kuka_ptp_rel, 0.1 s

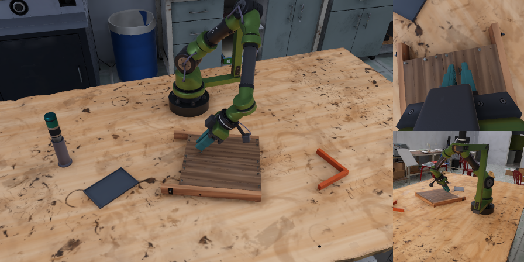R joints -52 41 -53 113 -19 66 98, 327 -55 73, -24 -55 -80, -92 40 0, 15. Camera 1163 -335 857, -74 23 -64, 30 95 0

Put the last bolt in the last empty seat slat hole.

PTP_REL {A1 -0.71, A2 1.77, A3 0.15, A4 -0.32, A5 -0.70, A6 0.06, A7 0.64}
GRIP(11.8)
